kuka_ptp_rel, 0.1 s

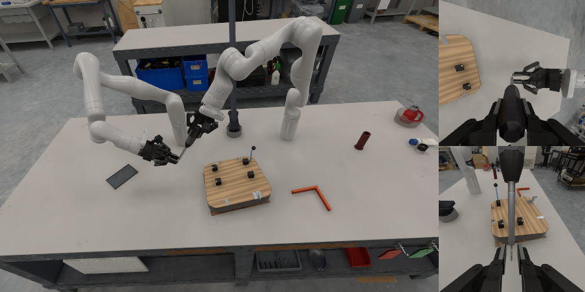R joints -74 52 -67 109 -8 60 107, 400 -306 223, 0 82 -57, 100 0 0, 18. L joints 31 27 -27 70 -7 61 -51, 400 -184 375, 1 -51 -86, 0 -86 51, 30. Camera 1043 -77 929, -71 -2 -71, 2 100 -5

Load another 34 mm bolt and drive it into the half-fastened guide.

R: GRIP(12.0)
L: GRIP(19.6)
